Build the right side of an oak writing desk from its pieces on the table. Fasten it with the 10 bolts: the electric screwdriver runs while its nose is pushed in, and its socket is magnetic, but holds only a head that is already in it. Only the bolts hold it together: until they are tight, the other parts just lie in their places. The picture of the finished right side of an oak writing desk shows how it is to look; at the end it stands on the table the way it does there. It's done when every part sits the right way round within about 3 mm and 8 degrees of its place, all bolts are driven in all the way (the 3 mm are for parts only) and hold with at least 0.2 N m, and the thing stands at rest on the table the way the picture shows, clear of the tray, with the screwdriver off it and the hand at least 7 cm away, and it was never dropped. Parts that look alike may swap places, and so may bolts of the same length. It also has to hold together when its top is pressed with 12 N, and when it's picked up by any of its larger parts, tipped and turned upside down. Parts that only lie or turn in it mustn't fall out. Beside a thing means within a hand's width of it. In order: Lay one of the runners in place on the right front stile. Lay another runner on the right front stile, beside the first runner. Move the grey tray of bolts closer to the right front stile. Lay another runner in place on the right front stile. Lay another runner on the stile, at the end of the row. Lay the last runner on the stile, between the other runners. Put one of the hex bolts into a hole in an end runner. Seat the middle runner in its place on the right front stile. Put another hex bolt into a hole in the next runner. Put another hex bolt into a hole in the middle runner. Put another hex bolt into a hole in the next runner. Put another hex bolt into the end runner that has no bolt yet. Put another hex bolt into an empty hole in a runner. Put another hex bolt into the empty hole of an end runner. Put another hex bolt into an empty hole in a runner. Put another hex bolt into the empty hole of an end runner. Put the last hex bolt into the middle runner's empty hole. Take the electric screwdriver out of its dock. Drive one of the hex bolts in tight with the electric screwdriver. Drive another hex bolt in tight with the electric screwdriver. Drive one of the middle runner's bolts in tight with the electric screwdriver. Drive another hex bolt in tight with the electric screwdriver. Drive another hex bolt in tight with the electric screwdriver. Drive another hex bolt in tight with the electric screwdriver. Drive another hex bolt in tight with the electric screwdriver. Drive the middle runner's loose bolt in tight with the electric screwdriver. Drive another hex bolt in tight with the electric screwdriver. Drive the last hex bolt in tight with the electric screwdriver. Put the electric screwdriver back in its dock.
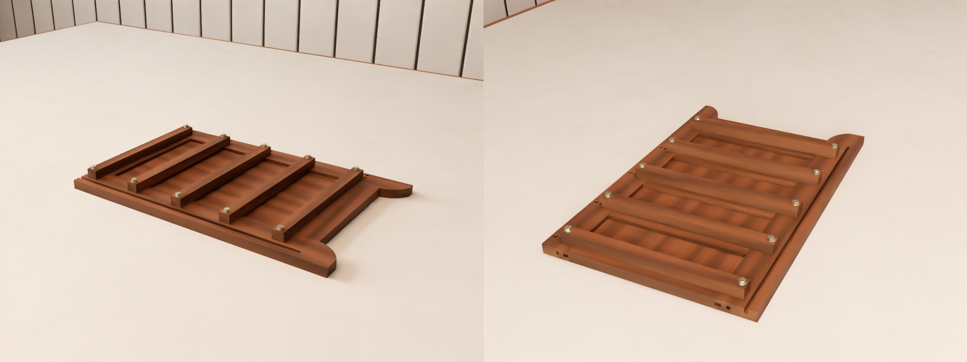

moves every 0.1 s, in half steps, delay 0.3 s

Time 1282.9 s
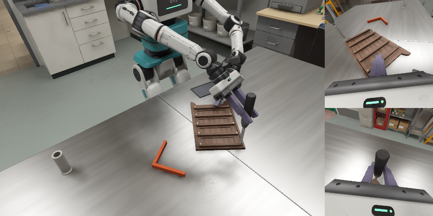C540 R568634390556564447432498426031e476571471 L550668450452557434420502560000e593615568

hold
hold
hold
hold
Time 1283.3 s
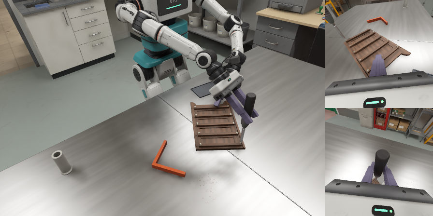C540 R568634390556564447432498426031e476572470 L550668450452557434420502560000e593615568

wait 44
R500502500
R500506500
R498506499
R498508499
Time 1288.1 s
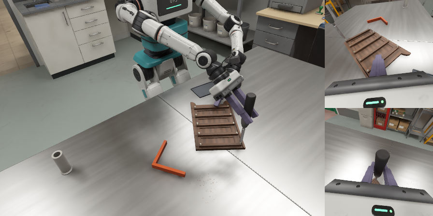C540 R568634390556564447432498426031e476571470 L550668450452557434420502560000e593615568

R498506499e495510497
R500506500
R500504500
hold
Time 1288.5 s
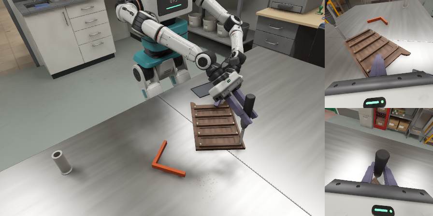C540 R568635390556564447432498426031e476572470 L550668450452557434420502560000e593615568

hold
hold
hold
hold
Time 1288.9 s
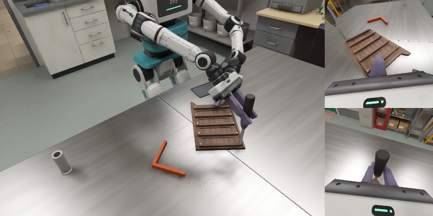C540 R568635390556563447432498426031e475573470 L550668450452557434420502560000e594615568

hold
hold
hold
hold
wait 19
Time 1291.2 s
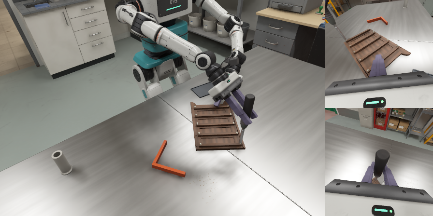C540 R568635390556563447432498426031e475573470 L550668450452557434420502559000e594616568

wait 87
R501500498
R501496498
R501494498
R502492497
R502492497
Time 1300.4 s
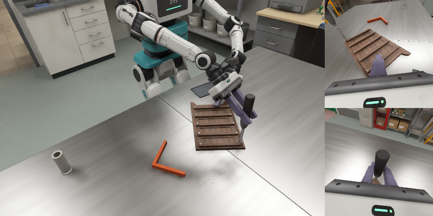C540 R567635390555564447432498426031e475573470 L550668450452557434420502560000e594616568

hold
hold
R501498498
hold
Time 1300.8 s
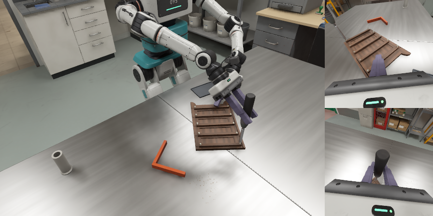C540 R568634390556564447432498426031e475572470 L550668450452557434420502560000e594615568

hold
hold
hold
hold
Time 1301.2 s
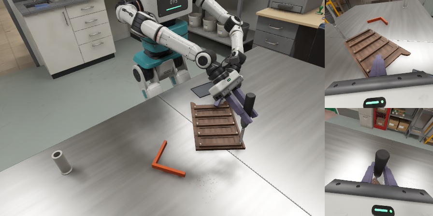C540 R568634390556564447432498426031e475572470 L550668450452557434420502560000e594615568

hold
hold
hold
hold
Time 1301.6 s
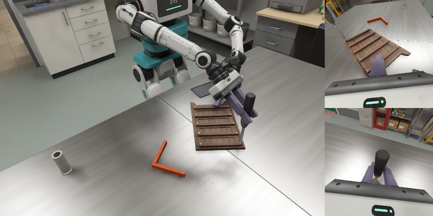C540 R568634390556564447432498426031e475572470 L550668450452557434420502560000e594615568

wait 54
R502502501
R502502504
R503504502
R501504498
R501506498
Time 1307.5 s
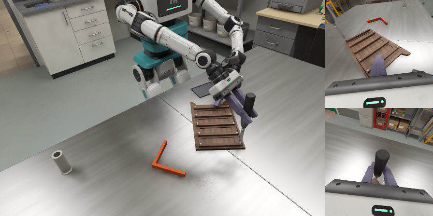C540 R568634390556564447432498426031e475572470 L550668450452557434420502560000e594615568

R500506500
R500506500
R501504498
R501504498
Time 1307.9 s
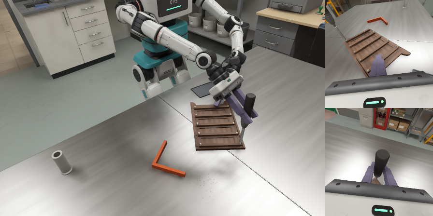C540 R568635390556564447432498426031e475573470 L550668450452557434420502560000e594615568

hold
hold
hold
hold
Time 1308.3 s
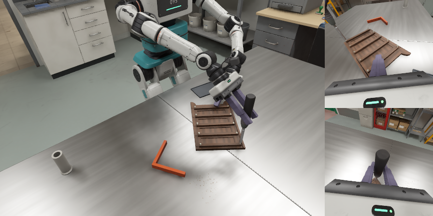C540 R568635390556564447432498426031e475573470 L550668450452557434420502560000e594615568

hold
hold
hold
R500500500
hold
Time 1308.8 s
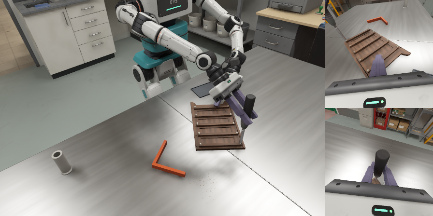C540 R568636390556564447432497426031e475573470 L550668450452557434420502560000e594615568

hold
hold
hold
hold
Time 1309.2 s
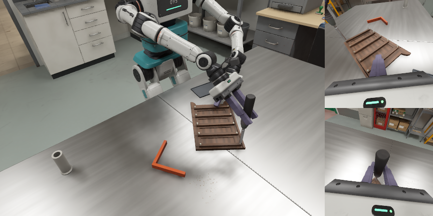C540 R568636390556564447432497426031e475573470 L550668450452557434420502560000e594615568

hold
hold
hold
hold
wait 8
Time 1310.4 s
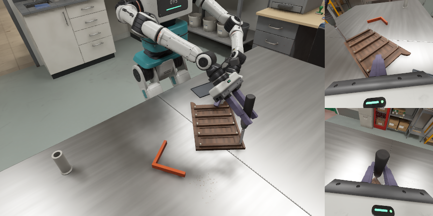C540 R568636390556564447432497426031e475573470 L550668450452557434420502560000e594615568

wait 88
R501502498
R500504496
R499504497
R498506499
R500508500
R500512500502500501500
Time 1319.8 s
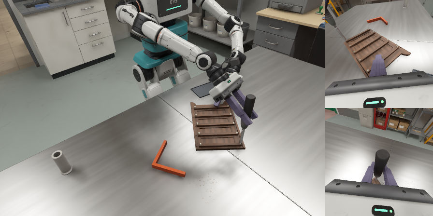C540 R568636390556564447432498426031e475574470 L550668450452557434420502560000e594615568

hold
R498514499
R497514501
R497516501
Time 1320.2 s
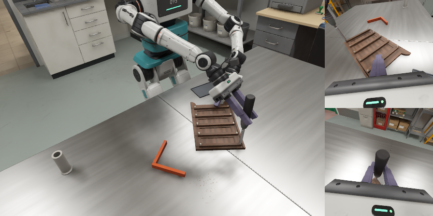C540 R568636390556564447432498426031e475574470 L550668450452557434420502559000e594615568

R498518499
hold
R500518500
hold
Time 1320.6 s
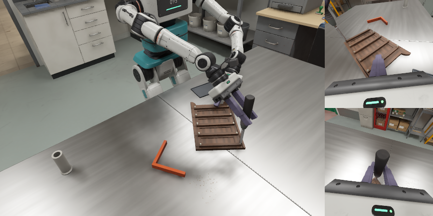C540 R568636390556563447432498426031e475574470 L550668450452558434420502559000e594616568

hold
hold
hold
hold
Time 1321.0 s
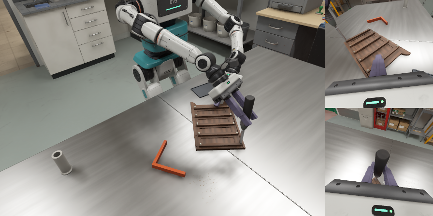C540 R568637390556563447432498426031e475574470 L550668450452558434420502559000e594616568

R500518500
hold
hold
R498516499
